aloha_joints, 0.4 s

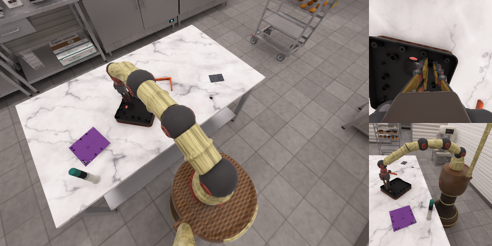R joints -2 66 16 41 0 57 -55, 841 29 47, 1 0 -100, 84 -54 0, 14. Torso joints 263. Base. Camera 34 151 976, 37 -30 -88, -62 -78 1
[-0.033, 1.149, 0.276, 0.711, 0.005, 0.992, -0.967, 0.11, 0.263, 0.000, 0.000, 0.000]

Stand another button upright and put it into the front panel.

[-0.031, 1.176, 0.261, 0.688, 0.004, 1.014, -0.968, 0.06, 0.263, 0.000, 0.000, -0.001]
